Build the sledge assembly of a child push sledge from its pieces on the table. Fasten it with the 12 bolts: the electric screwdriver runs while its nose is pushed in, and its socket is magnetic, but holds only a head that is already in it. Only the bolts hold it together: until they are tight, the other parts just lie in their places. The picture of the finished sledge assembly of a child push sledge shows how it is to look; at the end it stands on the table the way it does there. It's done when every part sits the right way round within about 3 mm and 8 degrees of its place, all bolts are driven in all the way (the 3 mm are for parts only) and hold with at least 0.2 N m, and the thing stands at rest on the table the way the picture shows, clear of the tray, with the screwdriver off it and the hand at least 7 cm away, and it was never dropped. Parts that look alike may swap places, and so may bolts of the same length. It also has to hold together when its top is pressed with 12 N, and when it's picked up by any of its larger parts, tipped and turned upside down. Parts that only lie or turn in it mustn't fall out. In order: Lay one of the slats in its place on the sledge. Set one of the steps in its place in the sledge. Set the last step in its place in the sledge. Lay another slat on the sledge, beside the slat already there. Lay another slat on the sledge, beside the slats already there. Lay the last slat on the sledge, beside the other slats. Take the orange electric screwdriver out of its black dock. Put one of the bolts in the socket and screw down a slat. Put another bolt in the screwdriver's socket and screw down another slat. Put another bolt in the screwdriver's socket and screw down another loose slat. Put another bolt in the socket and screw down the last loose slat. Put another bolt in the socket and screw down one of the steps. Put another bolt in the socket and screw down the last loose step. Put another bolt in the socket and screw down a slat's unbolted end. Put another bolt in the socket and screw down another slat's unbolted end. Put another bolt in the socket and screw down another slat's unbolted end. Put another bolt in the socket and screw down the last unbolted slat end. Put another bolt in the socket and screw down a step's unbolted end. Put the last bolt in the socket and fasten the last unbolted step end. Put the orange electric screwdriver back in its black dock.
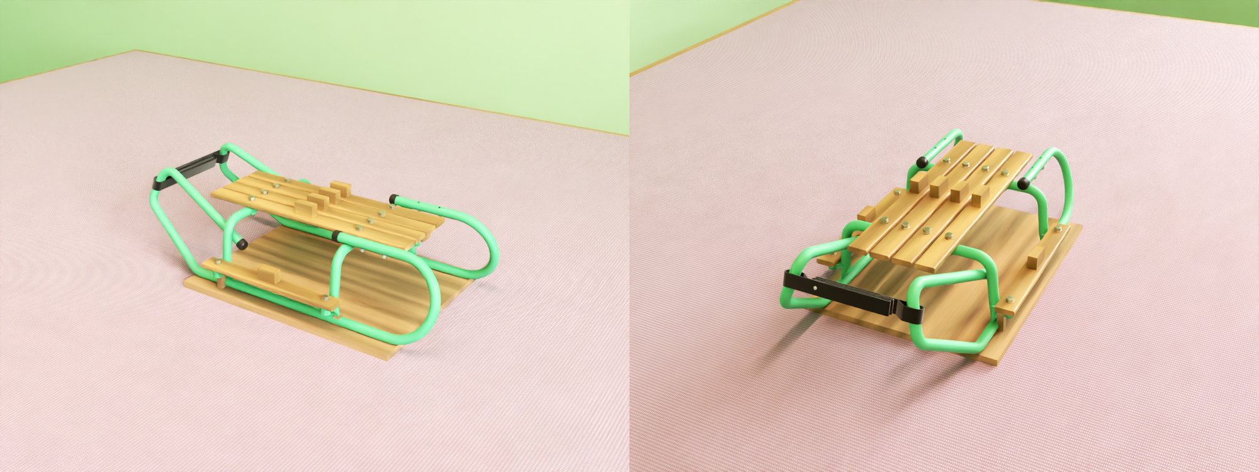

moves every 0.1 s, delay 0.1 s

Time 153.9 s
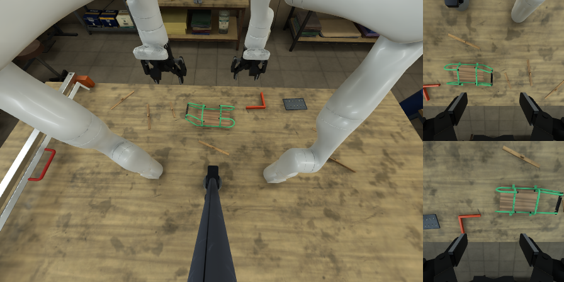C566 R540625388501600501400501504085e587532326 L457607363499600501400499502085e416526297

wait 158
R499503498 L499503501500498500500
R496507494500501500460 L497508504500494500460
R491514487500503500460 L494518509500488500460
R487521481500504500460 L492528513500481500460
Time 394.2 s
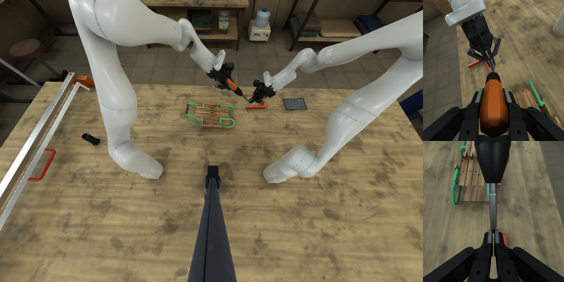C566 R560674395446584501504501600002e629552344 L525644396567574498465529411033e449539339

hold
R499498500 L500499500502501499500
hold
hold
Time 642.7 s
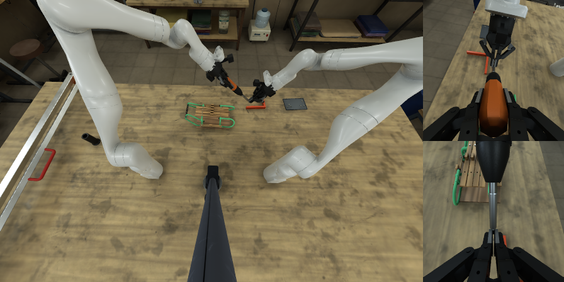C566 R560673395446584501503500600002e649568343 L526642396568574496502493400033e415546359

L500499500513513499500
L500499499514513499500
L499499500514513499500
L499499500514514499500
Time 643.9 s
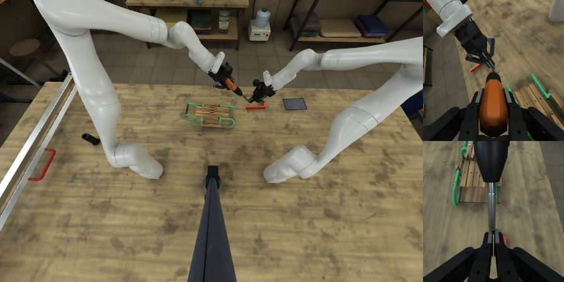C566 R559673395446584501503500600002e649568343 L525642396568574499458537417033e409549363

hold
hold
L500499500
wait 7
R501500500
R502501500500500501500
R502502500500500503500
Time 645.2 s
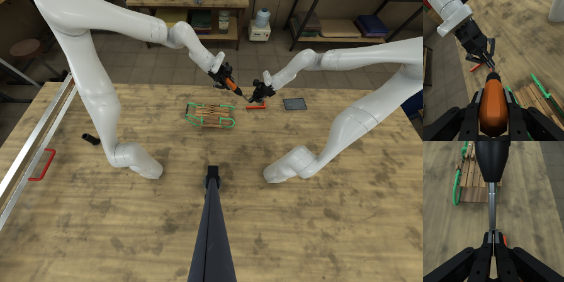C566 R560674395445584501503500600002e649568343 L525642396568574499458537417033e409549363

R502503500500500508500
R502504500500500514500
R503505499500500517500
R502504499501500518500
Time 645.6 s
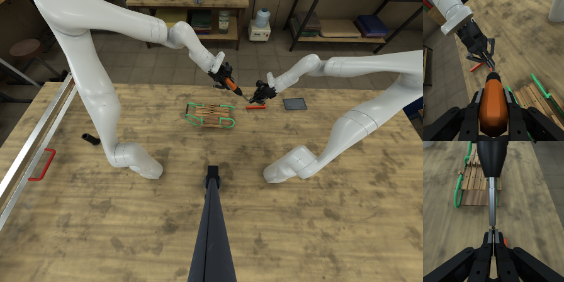C566 R560675395430571501502500600002e662582341 L525642396568574499459537417033e409549363

R502502500501501515500
R502502500500500511500
R500501500500500507500
hold
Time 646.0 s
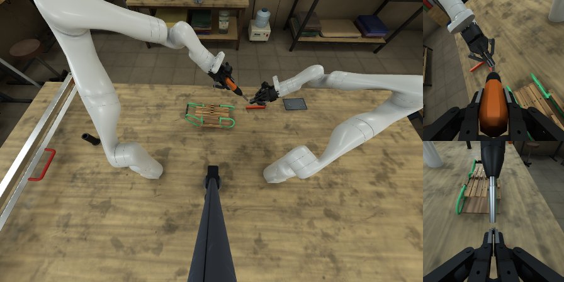C566 R561676395421561502503500600002e672599337 L525642396568574499458537417033e409549363

R500500500
hold
hold
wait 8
R499499500500500499500
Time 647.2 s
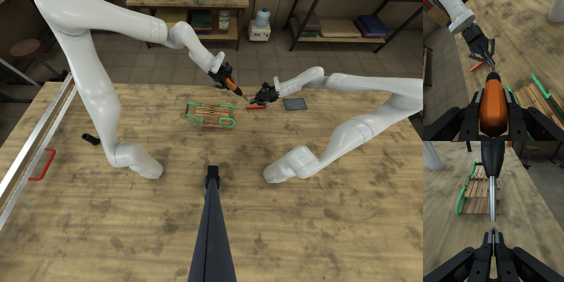C566 R561676395420561502503500600002e672599337 L525642396568574499458537417033e409549363

R497498500500500497500
R495497500500500495500
R496497500
R497496500
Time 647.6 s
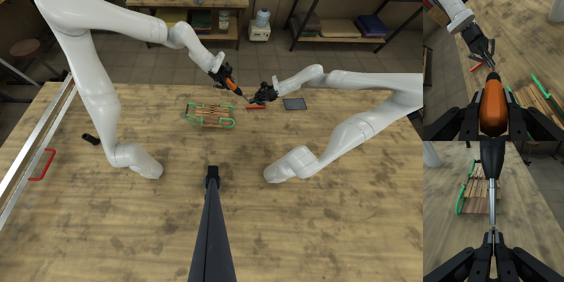C566 R559675395423564502503500600002e669594339 L525642396568574499458537417033e409549363

R498497500
R497497500
R498499500
R498500500
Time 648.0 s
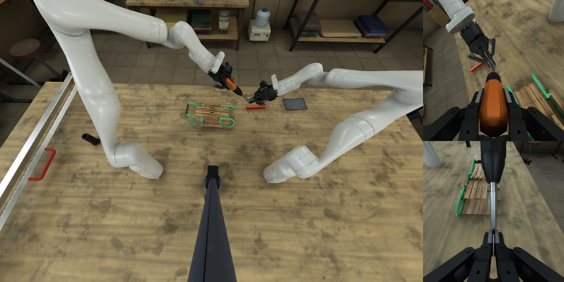C566 R559674395424564503503500600002e669593339 L525642396568574499459537417033e409549363

R498501500500500499500
R499500500500500497500
R500499500500500492500
R500498500499500487500
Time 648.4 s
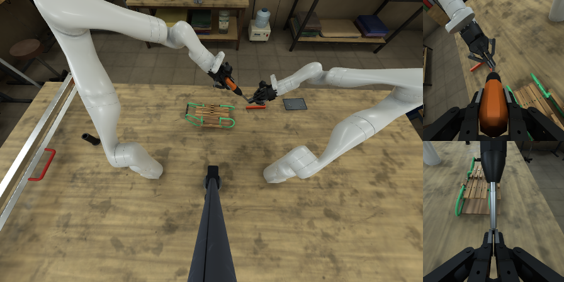C566 R559674395427569502503500600002e666587340 L525642396567574499459537417033e409548362

R499498500499500485500
R499498500499500484500
R500498500499500484500
R501497500500500487500 L501499500499499499500
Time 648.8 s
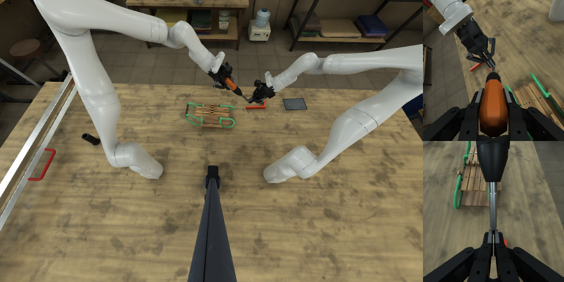C566 R559674395445583501503501600002e649568343 L525642396567574499458536417033e410548362

R501498500500500493500 L501499500494494499500
L500499501488489499500
L500499501486486500500
L501499501486486500500
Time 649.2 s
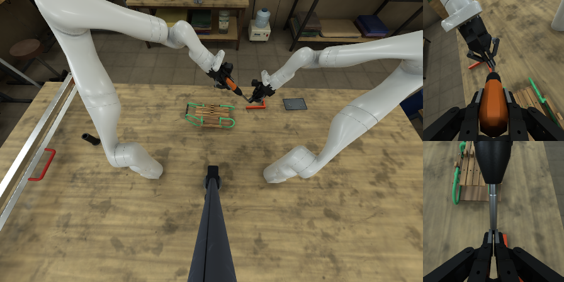C566 R559673395450587501503501600002e644564344 L525642396567574498471524407033e411548362

L501499500487486500500
L500499500487486499500
L500499501487486499500
L500499501486486500500
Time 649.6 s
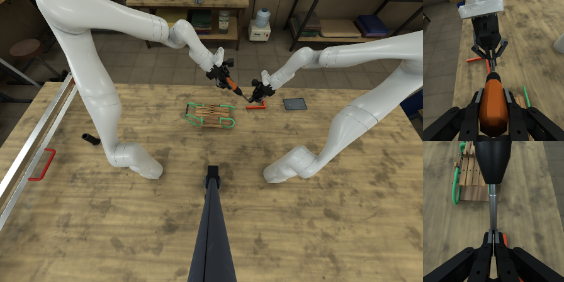C566 R559673395450587501504501600002e645564343 L525642396567574497493502400033e413546360

R500500500 L501499501486486500500
L500499500487486500500
L500499501487486499500
L500498501487486500500
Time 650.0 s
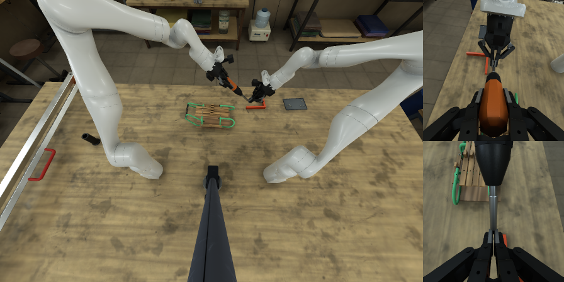C566 R559673395450586501503501600002e645564343 L526642396568574496511484402033e416545359

L500498501487486500500
L500498500487486500500
L499499500486486499500
L500499500488488499500
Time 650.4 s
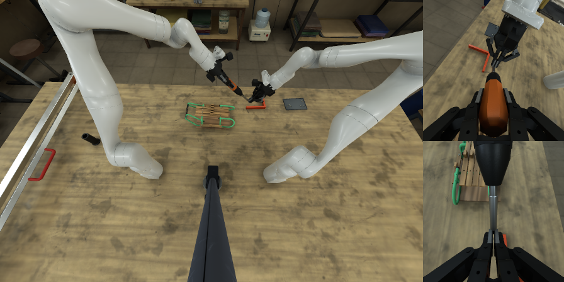C566 R559673395450586501503501600002e645564343 L526641397568573494532463413033e418544357

R500500500 L500498500493493499500
R500499500
hold
hold
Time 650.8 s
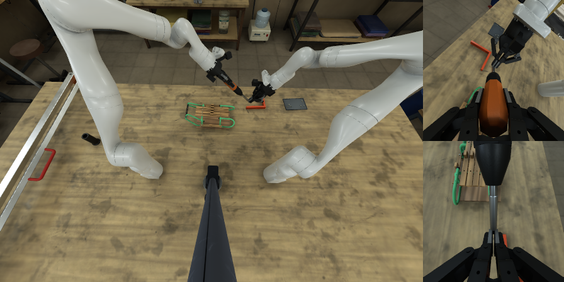C566 R559673395450586501503501600002e645564343 L526641397568573494536460416033e419544357

hold
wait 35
R499502500500500500504
hold
hold
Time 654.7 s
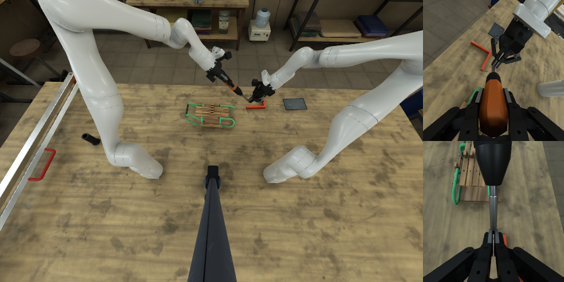C566 R559673395450586501503501600008e645564344 L526641397568573494536460416033e419544357

hold
hold
hold
R501501500 L498498501
R502502499 L497496500500500500500
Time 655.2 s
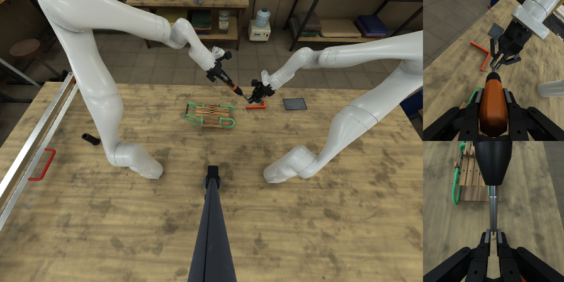C566 R559673395450586501503501600010e645564344 L526641396568573494535460415033e418544357

R504504499 L494492501500501501500
R505505500 L490486501500502503500
R503503501499499500496 L485483503500504507500
R499496501498498501500 L480482503500507511500
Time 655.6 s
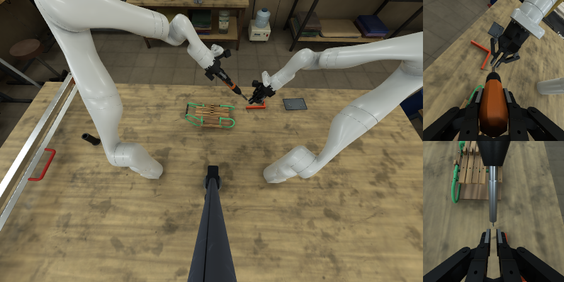C566 R561675395450586501503501600010e646565344 L523637397566575493535461415033e419542354

R493490501498498502500 L475485504500509514500
R484487502496498503500 L470490505502511517500
R475485502494496504500 L467495505503514520500
R465486504493495505500 L465498506505516522500
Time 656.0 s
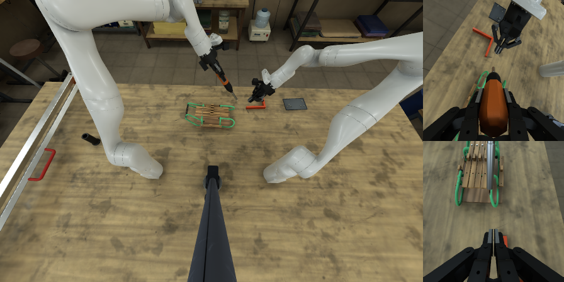C566 R556671396447584495500506600002e645567348 L511632399545588486530470409033e426542353

R457490505492494506500 L462499508508518523500
R450496506491493507500 L462499507510519522500
R446500507490493507500e475535547 L464499507511519520500
R445503507491493507500 L470501506510516516500
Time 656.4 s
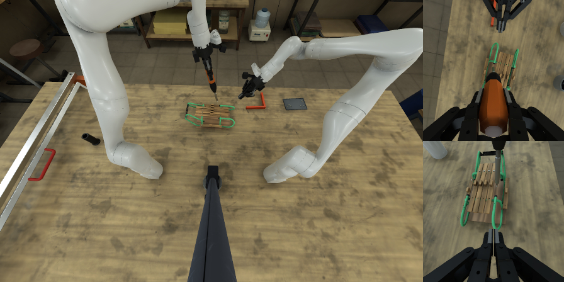C566 R538667398441578480490517598002e636578365 L495633402512599490512489401033e433542352

R448506506492492507500 L477506505508512512500
R456513506493493506500 L486514503504507507500
R463522505494494505500 L494520501502503503500
R473531505495496504500 L498521500501501502500
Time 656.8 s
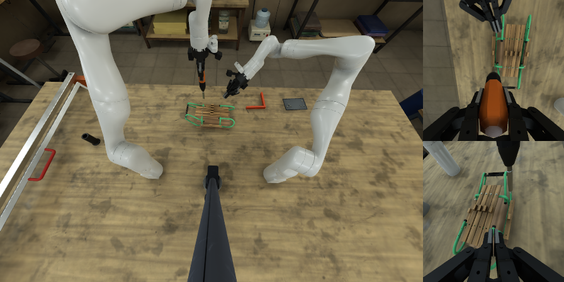C566 R517671401437569465478527594002e623593381 L487637403497600499498499400033e435541350

R481537503497498503500 L500519499
R489535502498499502500 L500513500
R494529501 L499508501
R497521500 L499502500
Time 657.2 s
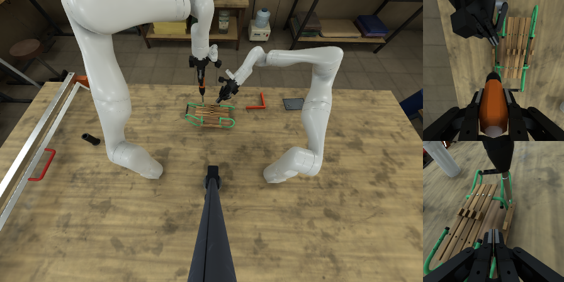C566 R510685402436565459473531591002e618607387 L487645403495600500498500400033e436542351

R499513500
R500508499
R500509498500500500500
R500507498
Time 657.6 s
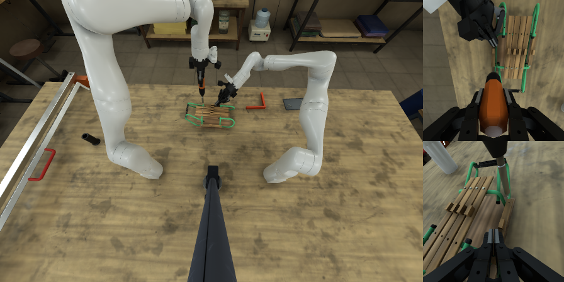C566 R510690402435565460473530591002e618609388 L486645403495600500498500400033e435542352

R500506497
R500507497
hold
hold
hold
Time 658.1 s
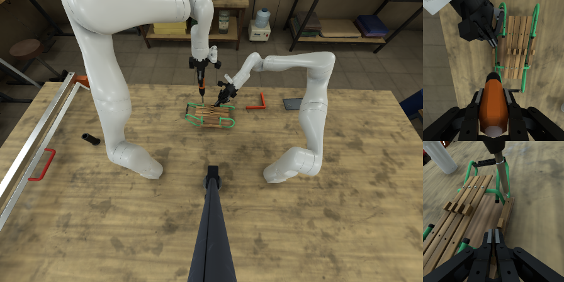C566 R509690402435565459473531591003e617610388 L486645403495600500498500400033e435542352

hold
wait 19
L501500500
L502502501
L503505501
